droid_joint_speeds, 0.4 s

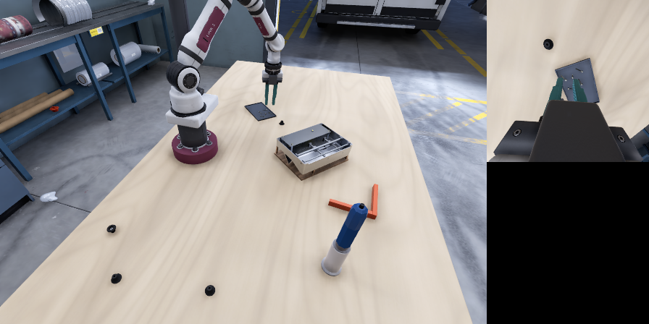R joints -57 35 107 -10 45 116, 213 330 74, -1 1 -100, -95 -31 1, 20. Camera 400 -648 591, -23 71 -66, 95 30 0

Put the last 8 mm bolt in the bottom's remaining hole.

[-0.20, 0.26, -0.13, -0.20, -0.04, 0.29, 0.75]
